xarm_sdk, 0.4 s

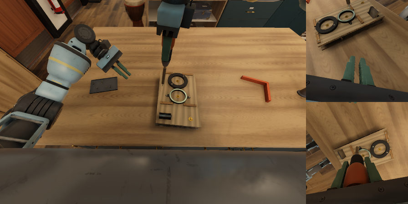R 499 -39 271, 1 2 -100, 97 -26 0, 37. L 571 129 101, -28 -68 -68, -73 61 -30, 11. Base. Camera 201 1 473, 51 1 -86, 1 -100 0
right.set_servo_cartesian([499.3, -38.5, 271.3, 179.9, -1.4, 75.0])
right.set_gripper_position(283)
left.set_servo_cartesian([571.0, 128.7, 100.7, -155.7, -42.2, -146.4])
left.set_gripper_position(87)
base.move(0.0, 0.0, 0.0)

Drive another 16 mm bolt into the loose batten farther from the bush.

right.set_servo_cartesian([468.8, -68.3, 237.9, 180.1, -1.2, 75.0])
right.set_gripper_position(3)
left.set_servo_cartesian([579.6, 194.3, 73.5, -166.5, -15.0, -157.1])
base.move(0.0, -0.1, 0.0)
